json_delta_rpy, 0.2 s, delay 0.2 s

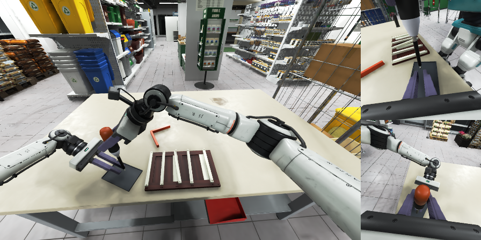R 452 229 214, 3 76 -65, 100 -3 1, 35. L 461 241 34, -21 -79 -57, -97 26 0, 16. Base. Head -4 38. Camera 156 -6 531, 79 -5 -62, -7 -100 0

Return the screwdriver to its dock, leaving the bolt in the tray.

{"right": {"grip": 0.00}, "left": {"position": {"x": -0.3, "y": -5.0, "z": -0.1}}}
